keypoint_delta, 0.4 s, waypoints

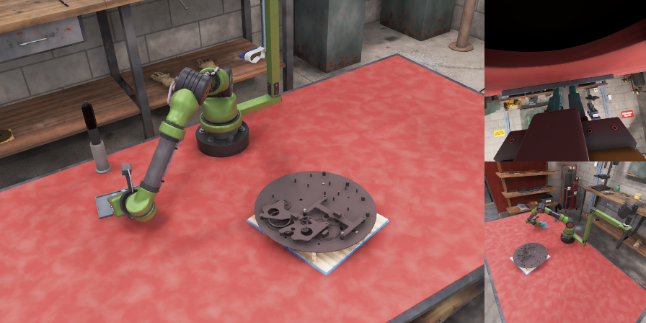R -391 893 1081, -47 47 75, -84 1 -54, 17. Camera 917, -4 59 81, 100 6 0

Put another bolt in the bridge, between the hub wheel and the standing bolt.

R499486501502500501502500503
